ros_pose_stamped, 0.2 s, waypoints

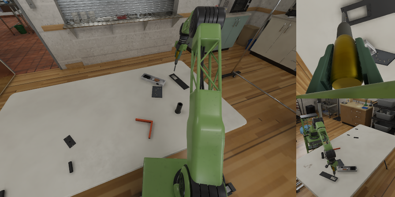R 1048 -47 207, -6 13 -99, -86 -51 -1, 34. Base. Head 2 48. Camera 19 197 747, 67 2 -74, 3 -100 0
pose: {position: {x: 1.0478, y: -0.0466, z: 0.2072}, orientation: {x: -0.868, y: 0.492, z: 0.060, w: 0.042}}
gripper: {position: 0.0341}
base: {forward: 0.0000, left: 0.0000, turn_left: 0.000}
head: {pan: 0.034, tilt: 0.836}

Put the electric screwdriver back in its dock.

pose: {position: {x: 1.0476, y: -0.0467, z: 0.2081}, orientation: {x: -0.867, y: 0.492, z: 0.060, w: 0.043}}
gripper: {position: 0.0000}
